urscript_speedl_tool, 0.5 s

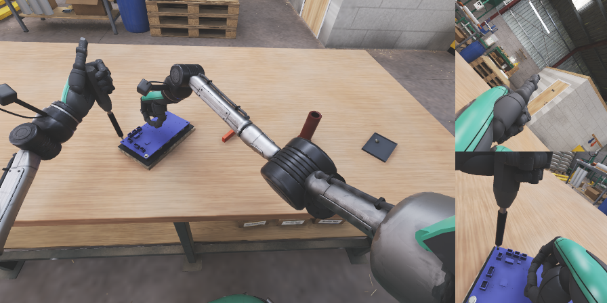R -208 446 471, -20 95 -22, -75 0 66, 0, tips 17 42 106, 19 52 107, 7 45 63, -10 43 56, -22 42 51. L -239 259 458, 87 -14 47, 49 17 -86, 0, tips 67 -95 80, 22 -39 74, 5 -34 69, -11 -33 68, -29 -43 74. Base. Head -18 42. Camera 517, 3 76 65, 100 -4 0

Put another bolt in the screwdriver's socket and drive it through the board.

speedl(in_tool([-0.017, 0.003, 0.051, 0.01, 0.06, 0.01]), a=5) # right
rq_move(255) # right
set_thumb([0.000, 0.000, 0.000]) # right
set_index([0.000, 0.000, 0.000]) # right
set_middle([0.000, 0.000, 0.000]) # right
set_ring([0.000, 0.000, 0.000]) # right
set_little([0.000, 0.000, 0.000]) # right
speedl(in_tool([0.000, 0.000, 0.000, 0.00, 0.00, 0.00]), a=5) # left
rq_move(254) # left
set_thumb([0.000, 0.000, 0.000]) # left
set_index([0.000, 0.000, 0.000]) # left
set_middle([0.000, 0.000, 0.000]) # left
set_ring([0.000, 0.000, 0.000]) # left
set_little([0.000, 0.000, 0.000]) # left
set_base([0.000, 0.000, 0.000])
set_head([0.00, 0.00])
